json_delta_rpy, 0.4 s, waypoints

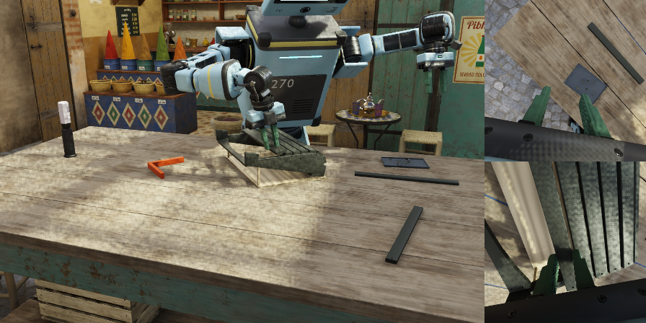R 508 -222 115, -2 22 -98, -10 97 22, 22. L 485 370 254, 26 0 -97, 0 -100 0, 44. Base. Camera 1766 -627 498, -92 23 -32, 24 97 -1

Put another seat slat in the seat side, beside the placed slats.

{"right": {"position": {"x": 0.1, "y": 0.0, "z": -3.6}, "rotation": {"roll": 0.5, "pitch": 0.4, "yaw": -0.5}, "grip": 0.33}, "left": {"position": {"x": -0.4, "y": 0.1, "z": 0.9}, "rotation": {"roll": 0.0, "pitch": 0.0, "yaw": -0.2}}, "base": {"forward": 0.0, "left": -0.2, "turn_left": 0.0}}
